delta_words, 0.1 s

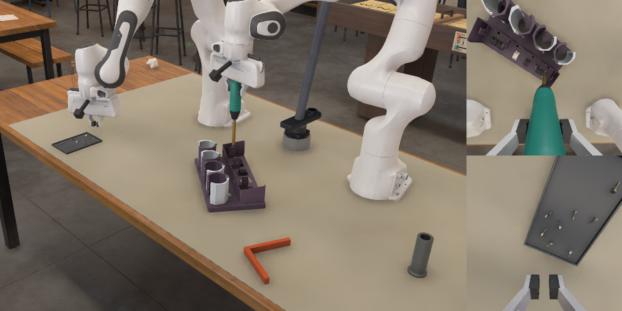R -465 831 1817, 6 100 -8, -94 8 33, 11. L 32 605 1610, -1 100 1, -72 -1 69, 36. Camera 888, 2 46 89, 100 -4 0

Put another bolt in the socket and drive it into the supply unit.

R left 25 down 16 away 15 tipaway 4 cw 3 tipleft 3 L right 25 down 31 near 4 tipaway 0 close 10
